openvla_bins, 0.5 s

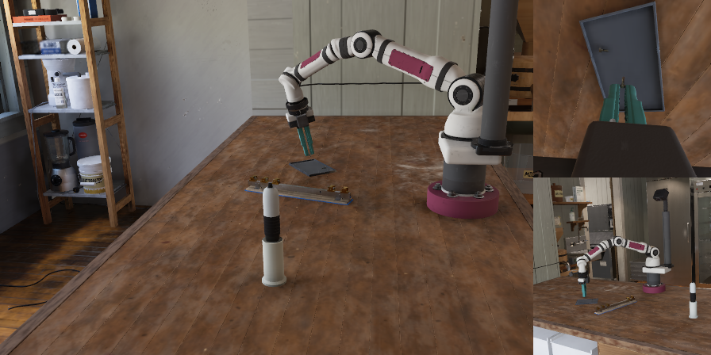R 135 -85 1733, 26 87 42, -96 28 -1, 6. Camera 516, -4 -95 -31

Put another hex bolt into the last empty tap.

91 142 53 170 162 113 12
